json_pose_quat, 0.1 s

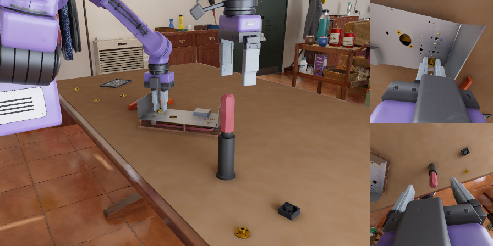R 470 -329 1002, 0 0 -100, -21 -98 0, 94. L 501 110 805, 0 0 -100, -64 77 0, 19. Base. Camera 10 -875 1155, 48 80 -35, 85 -52 -2
{"right": {"position": [0.470, -0.329, 1.002], "rotation": [0.001, -0.995, 0.104, -0.001], "gripper": 0.094}, "left": {"position": [0.501, 0.110, 0.805], "rotation": [0.001, -0.339, 0.941, 0.000], "gripper": 0.019}, "base": [0.000, 0.000, 0.000]}

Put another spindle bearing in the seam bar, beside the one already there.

{"left": {"position": [0.501, 0.111, 0.808]}}
